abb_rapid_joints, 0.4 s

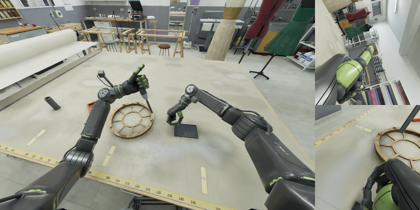R joints 65 25 -71 61 110 -90 -48, 455 -101 842, -51 -7 -86, -1 100 -7, 0, tips 19 41 106, 20 53 107, 6 45 63, -10 43 56, -22 42 51. L joints 35 18 -16 88 115 -55 43, 525 40 1116, -34 -85 39, -91 41 10, 0, tips 65 -95 79, 23 -33 65, 5 -31 66, -11 -31 66, -29 -45 76. Torso joints 396. Base. Head 0 45. Camera 105 0 1367, 70 0 -71, 0 -100 0
T_ROB_R: MoveAbsJ [65.4,25.2,-70.8,61.4,109.9,-89.9,-47.7], vmax, fine, tool0;
T_ROB_R: g_MoveTo 0.0;
T_ROB_R: Set_thumb [18.5,40.7,105.5];
T_ROB_R: Set_index [19.7,53.1,107.4];
T_ROB_R: Set_middle [6.5,44.7,62.6];
T_ROB_R: Set_ring [-10.0,42.6,55.9];
T_ROB_R: Set_little [-21.8,41.9,51.1];
T_ROB_L: MoveAbsJ [35.2,17.7,-15.6,88.5,115.1,-54.5,43.3], vmax, fine, tool0;
T_ROB_L: g_MoveTo 0.0;
T_ROB_L: Set_thumb [65.1,-95.4,79.4];
T_ROB_L: Set_index [22.6,-33.0,65.0];
T_ROB_L: Set_middle [5.0,-31.2,65.9];
T_ROB_L: Set_ring [-11.0,-30.7,66.2];
T_ROB_L: Set_little [-28.5,-44.7,75.5];
Set_torso [396.1];
Set_base [0.0,0.0,0.0];
Set_head [0.0,45.1];

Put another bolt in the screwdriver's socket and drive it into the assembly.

T_ROB_R: MoveAbsJ [63.8,31.2,-70.3,69.0,114.2,-80.2,-27.1], vmax, fine, tool0;
T_ROB_R: Set_thumb [19.5,45.7,102.5];
T_ROB_R: Set_index [20.4,47.4,104.0];
T_ROB_R: Set_middle [6.5,44.5,63.2];
T_ROB_R: Set_ring [-10.1,42.9,55.6];
T_ROB_R: Set_little [-21.1,41.1,51.8];
T_ROB_L: MoveAbsJ [43.6,19.7,-22.0,94.6,108.0,-49.7,59.4], vmax, fine, tool0;
T_ROB_L: Set_thumb [64.2,-96.2,79.2];
T_ROB_L: Set_index [22.4,-35.9,60.7];
T_ROB_L: Set_middle [5.0,-35.4,59.2];
T_ROB_L: Set_ring [-11.1,-33.9,60.4];
T_ROB_L: Set_little [-28.8,-45.0,74.0];
Set_torso [392.6];
